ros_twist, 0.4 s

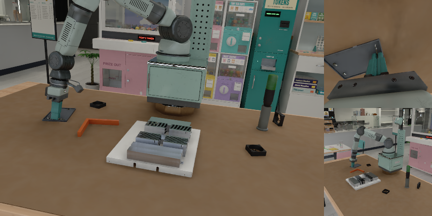R 317 -443 17, 14 -9 -99, 98 17 13, 5. Camera 1210 152 428, -93 -17 -33, -20 98 7

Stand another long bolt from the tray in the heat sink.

twist: {linear: {x: 0.002, y: 0.000, z: -0.002}, angular: {x: -0.01, y: 0.01, z: 0.00}}
gripper: {position: 0.002}
